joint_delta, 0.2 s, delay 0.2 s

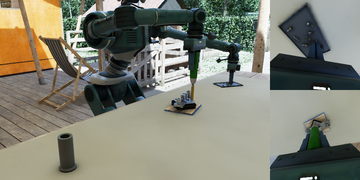R joints 100 21 -93 86 -81 91 65, 486 -57 193, 0 0 -100, 0 -100 0, 31. L joints 48 70 -56 79 -102 81 -161, 441 510 15, 0 0 -100, -25 97 0, 3. Torso joints 328. Base. Camera 1005 -1003 379, -65 71 -26, 74 67 -1

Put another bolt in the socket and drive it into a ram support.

R491500496502491489501469 L500498499496498500499497 B500500500
